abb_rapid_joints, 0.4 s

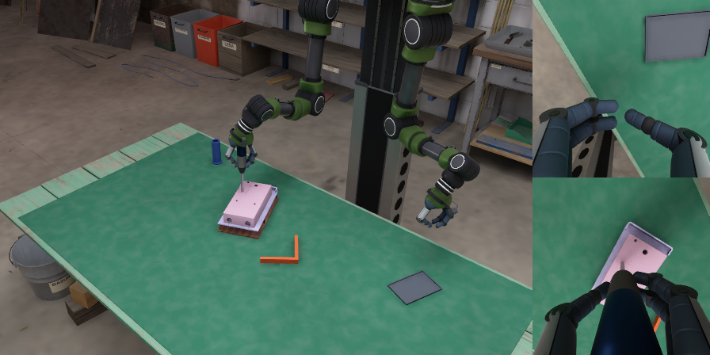R joints -6 0 113 -26 -81 -149, 500 -229 219, -2 -7 -100, -87 49 -1, 25, tips 0 -20 143, 12 24 145, -12 21 145. L joints 65 -15 114 41 -100 92, 263 441 134, 0 -1 -100, 86 -50 0, 8, tips 0 13 130, 12 -12 130, -12 -12 130. Torso joints 733. Base. Camera 1633 961 1231, -61 -57 -55, -68 73 -1
T_ROB_R: MoveAbsJ [-6.4,0.0,113.1,-25.7,-80.9,-148.8], vmax, fine, tool0;
T_ROB_R: g_MoveTo 25.1;
T_ROB_R: Set_thumb [0.0,-19.9,143.3];
T_ROB_R: Set_index [11.5,23.8,145.5];
T_ROB_R: Set_middle [-11.5,20.6,145.4];
T_ROB_L: MoveAbsJ [64.6,-15.0,113.7,40.5,-99.6,92.1], vmax, fine, tool0;
T_ROB_L: g_MoveTo 7.8;
T_ROB_L: Set_thumb [0.0,12.9,129.9];
T_ROB_L: Set_index [11.5,-12.0,130.2];
T_ROB_L: Set_middle [-11.5,-11.9,130.3];
Set_torso [733.2];
Set_base [0.0,0.0,0.0];

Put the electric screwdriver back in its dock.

T_ROB_R: MoveAbsJ [-5.9,0.3,115.5,-25.2,-83.7,-150.2], vmax, fine, tool0;
T_ROB_R: g_MoveTo 10.0;
T_ROB_R: Set_thumb [0.0,-2.4,136.6];
T_ROB_R: Set_index [11.5,6.8,140.7];
T_ROB_R: Set_middle [-11.5,7.5,141.1];
T_ROB_L: MoveAbsJ [64.5,-15.0,113.8,40.5,-99.7,92.2], vmax, fine, tool0;
T_ROB_L: g_MoveTo 7.9;
T_ROB_L: Set_thumb [0.0,13.1,130.0];
T_ROB_L: Set_index [11.5,-12.1,130.2];
T_ROB_L: Set_middle [-11.5,-12.0,130.2];
Set_torso [732.4];
Set_base [0.0,0.1,0.0];
